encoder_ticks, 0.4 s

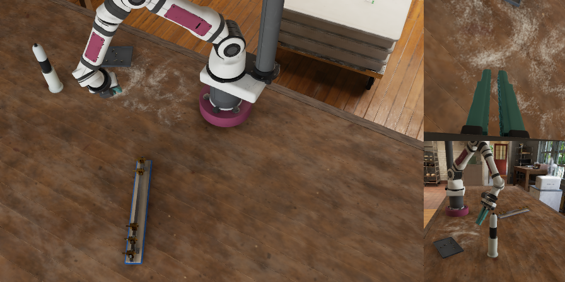R joints 46 41 110 -52 58 -76, 152 -316 818, -47 -17 -86, -64 74 21, 9. Camera 763 382 1848, -48 -27 -84, -49 87 -1
2571,2514,3296,1453,2703,1183,9

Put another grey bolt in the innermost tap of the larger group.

2791,2506,3252,1556,2627,1081,10
